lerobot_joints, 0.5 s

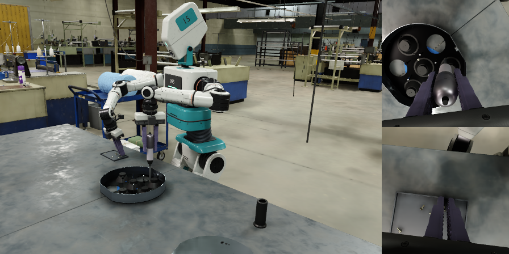R joints 79 19 -103 77 -83 86 43, 415 -109 779, -33 -9 -94, -25 97 0, 7. L joints 89 66 -85 113 -89 94 -54, 415 308 938, 1 0 -100, -98 20 -1, 36. Torso joints 354. Base. Camera 932 1531 1409, -49 -83 -27, -86 50 3
{"right_j1.pos": 79.1, "right_j2.pos": 19.2, "right_j3.pos": -102.9, "right_j4.pos": 77.4, "right_j5.pos": -82.5, "right_j6.pos": 86.2, "right_j7.pos": 43.4, "right_grip.pos": 6, "left_j1.pos": 89.0, "left_j2.pos": 65.8, "left_j3.pos": -85.4, "left_j4.pos": 112.9, "left_j5.pos": -88.9, "left_j6.pos": 93.7, "left_j7.pos": -54.1, "left_grip.pos": 28, "t1.pos": 354.1, "forward.pos": 0.0, "left.pos": 0.0, "turn_left.pos": 0.0}

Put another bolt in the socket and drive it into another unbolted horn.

{"right_j1.pos": 78.9, "right_j2.pos": 19.0, "right_j3.pos": -103.0, "right_j4.pos": 77.1, "right_j5.pos": -82.7, "right_j6.pos": 86.0, "right_j7.pos": 43.2, "right_grip.pos": 7, "left_j1.pos": 88.4, "left_j2.pos": 65.6, "left_j3.pos": -85.6, "left_j4.pos": 112.7, "left_j5.pos": -89.3, "left_j6.pos": 93.0, "left_j7.pos": -54.1, "left_grip.pos": 0, "t1.pos": 354.2, "forward.pos": -0.1, "left.pos": 0.1, "turn_left.pos": 0.0}
